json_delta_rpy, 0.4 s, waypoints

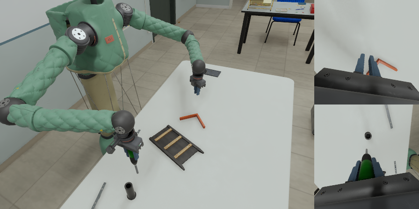R 682 -637 283, 1 2 -100, -100 0 -1, 31. L 728 81 129, 0 -1 -100, 86 -51 0, 14. Camera 1070 -1028 1011, -40 65 -65, 88 46 -8

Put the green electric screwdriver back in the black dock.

{"right": {"position": {"x": -22.1, "y": -58.1, "z": -9.9}, "rotation": {"roll": -0.9, "pitch": 0.2, "yaw": 0.0}, "grip": 0.00}, "left": {"position": {"x": 0.3, "y": 0.3, "z": -0.2}}}
